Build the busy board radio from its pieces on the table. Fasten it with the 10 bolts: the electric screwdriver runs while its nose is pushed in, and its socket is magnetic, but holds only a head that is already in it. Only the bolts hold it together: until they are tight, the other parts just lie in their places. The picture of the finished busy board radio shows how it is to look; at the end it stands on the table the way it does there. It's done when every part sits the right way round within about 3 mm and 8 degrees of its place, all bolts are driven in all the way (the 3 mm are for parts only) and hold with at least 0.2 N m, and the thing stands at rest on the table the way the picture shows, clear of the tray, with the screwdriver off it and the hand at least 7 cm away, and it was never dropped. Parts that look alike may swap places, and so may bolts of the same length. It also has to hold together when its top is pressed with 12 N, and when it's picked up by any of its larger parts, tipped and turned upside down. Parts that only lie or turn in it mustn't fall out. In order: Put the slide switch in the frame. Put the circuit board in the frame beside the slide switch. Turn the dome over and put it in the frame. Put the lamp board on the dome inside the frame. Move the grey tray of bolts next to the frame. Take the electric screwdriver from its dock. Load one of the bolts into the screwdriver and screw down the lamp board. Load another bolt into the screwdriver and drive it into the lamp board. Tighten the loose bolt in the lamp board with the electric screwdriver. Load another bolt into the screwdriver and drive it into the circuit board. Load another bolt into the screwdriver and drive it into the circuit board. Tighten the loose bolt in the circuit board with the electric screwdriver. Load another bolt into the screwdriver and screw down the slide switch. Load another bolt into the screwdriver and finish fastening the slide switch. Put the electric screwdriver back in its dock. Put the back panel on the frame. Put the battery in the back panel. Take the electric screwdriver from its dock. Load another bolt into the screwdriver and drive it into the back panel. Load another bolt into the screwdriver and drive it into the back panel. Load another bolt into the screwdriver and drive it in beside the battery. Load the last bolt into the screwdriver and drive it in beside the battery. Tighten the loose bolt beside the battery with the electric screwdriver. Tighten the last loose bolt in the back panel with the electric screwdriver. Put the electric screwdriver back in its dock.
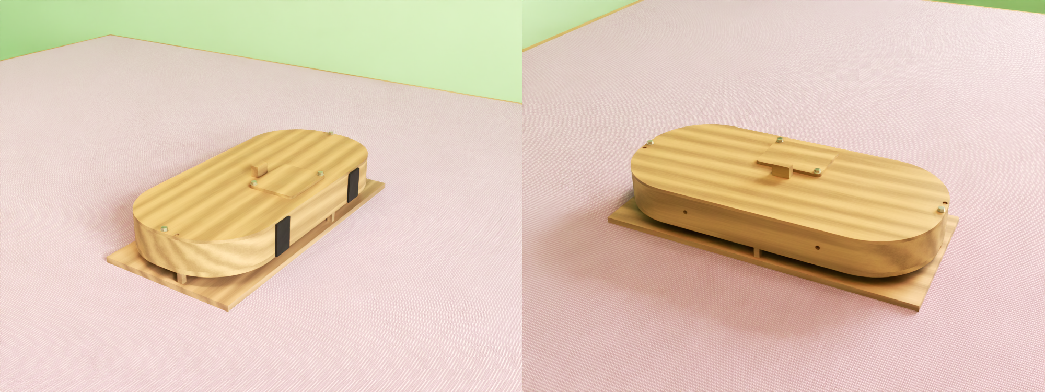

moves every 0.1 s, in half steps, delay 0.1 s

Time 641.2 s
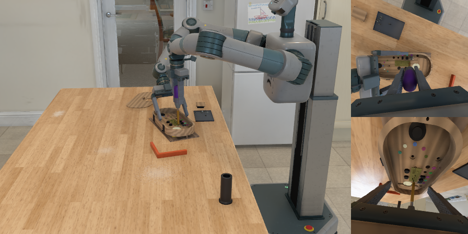C521 R499685726525570433593500536128e526593830 L504665724503600502552500415034e535579646

L504498505
L501498505
hold
L501496503
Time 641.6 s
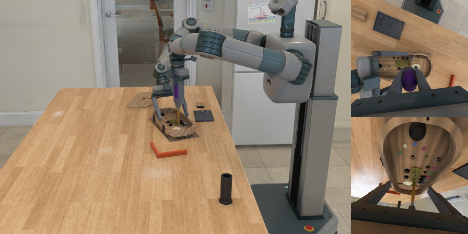C521 R499685726525570433593500536128e525593830 L504665724503600502552500415034e535578646

hold
L500496500
L501496498
hold
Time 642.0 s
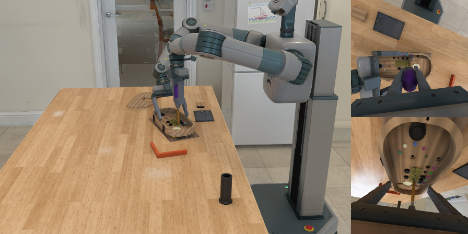C521 R499685726525570433593500536128e525593830 L504665724503600502552500415034e535579647

L504498498
hold
hold
L503500499
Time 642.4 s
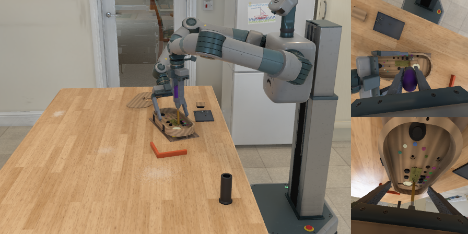C521 R499685726525570433593500536128e526593830 L504665724503600502552500415034e535579646

L502502501
L502506501
L502508501
hold
hold
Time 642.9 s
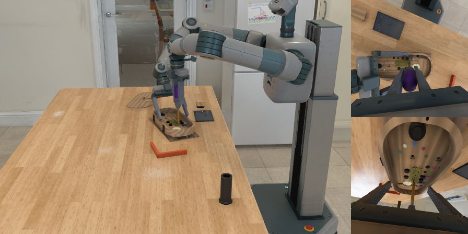C521 R499685726525570433593500536128e525593830 L504665724503600502552500415034e535579646

hold
hold
hold
hold
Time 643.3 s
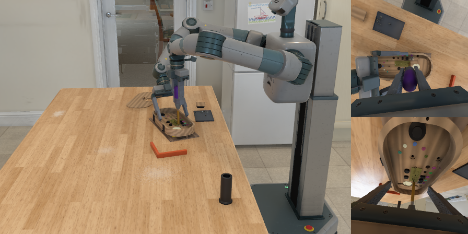C521 R499685726525570433593500536128e525594830 L504666724503600502552500415034e535579646

hold
hold
hold
hold
